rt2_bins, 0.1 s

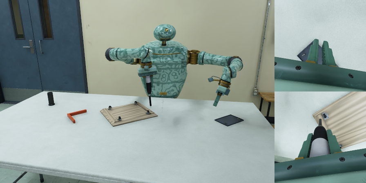R 552 -106 206, -2 9 -100, 26 -96 -9, 31. L 569 307 97, 6 -32 -95, -92 34 -18, 10. Base. Camera 1825 -62 578, -95 -9 -30, -9 100 -2

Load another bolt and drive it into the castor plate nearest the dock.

0 128 125 123 124 126 128 253 131 148 123 143 129 106 231 128 128 128
